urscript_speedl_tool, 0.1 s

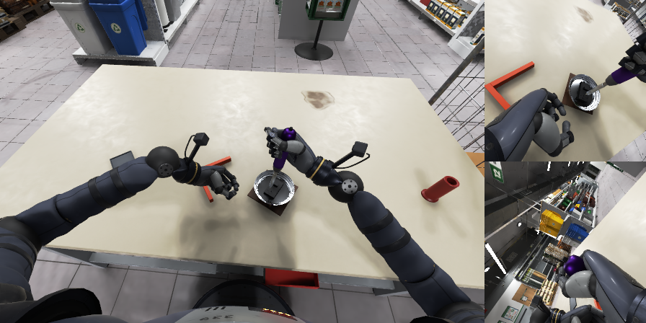R 45 355 338, -98 -20 -1, -2 5 100, 0, tips 34 60 105, 20 36 72, 5 35 71, -9 32 64, -22 31 61. L -15 520 277, 70 51 -49, -19 -53 -83, 4, tips 18 -33 106, 18 -61 107, 7 -44 74, -10 -40 66, -22 -40 60. Base. Camera 1359, 0 80 60, 100 0 0

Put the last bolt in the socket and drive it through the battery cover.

speedl(in_tool([-0.034, -0.005, -0.001, 0.02, -0.04, -0.02]), a=5) # right
rq_move(255) # right
set_thumb([0.000, 0.000, 0.000]) # right
set_index([0.000, 0.000, 0.000]) # right
set_middle([0.000, 0.000, 0.000]) # right
set_ring([0.000, 0.000, 0.000]) # right
set_little([0.000, 0.000, 0.000]) # right
speedl(in_tool([0.000, 0.000, 0.000, 0.00, 0.00, 0.00]), a=5) # left
rq_move(246) # left
set_thumb([0.000, 0.000, 0.000]) # left
set_index([0.000, 0.000, 0.000]) # left
set_middle([0.000, 0.000, 0.000]) # left
set_ring([0.000, 0.000, 0.000]) # left
set_little([0.000, 0.000, 0.000]) # left
set_base([0.000, 0.000, 0.00])
